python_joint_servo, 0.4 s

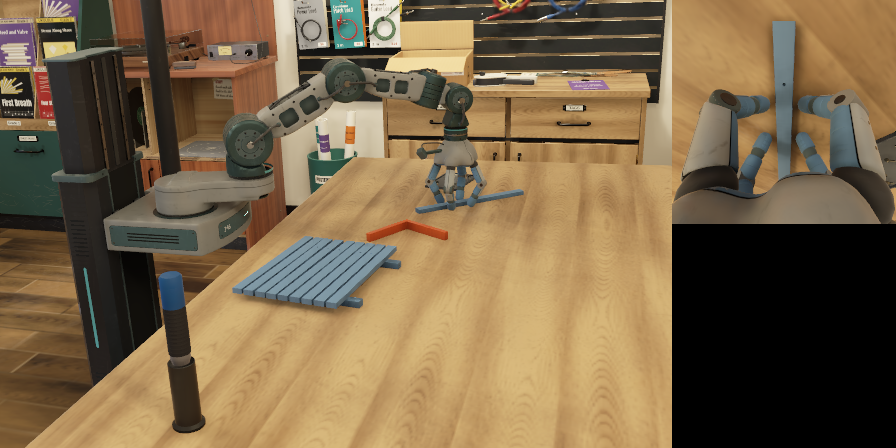R joints -17 -12 55 55 0 70 -56, 671 297 778, 0 0 -100, 10 100 0, 58, tips 0 -38 158, 38 0 157, 0 39 157, -39 0 157. Torso joints 474. Base. Camera 994 -1666 1400, -30 90 -32, 95 30 -5
arm.servo_j([-0.292, -0.210, 0.965, 0.963, -0.004, 1.216, -0.969])
arm.gripper.move(0.058)
arm.move_thumb(0.000, -0.038, 0.158)
arm.move_index(0.038, 0.000, 0.157)
arm.move_middle(0.000, 0.039, 0.157)
arm.move_ring(-0.039, 0.000, 0.157)
torso.move(0.474)
base.move(0.000, 0.000, 0.000)

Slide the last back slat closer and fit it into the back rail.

arm.servo_j([-0.292, -0.209, 0.961, 0.959, -0.004, 1.223, -0.969])
arm.gripper.move(0.053)
arm.move_thumb(0.000, -0.033, 0.158)
arm.move_index(0.033, 0.000, 0.157)
arm.move_middle(0.000, 0.034, 0.157)
arm.move_ring(-0.034, 0.000, 0.157)
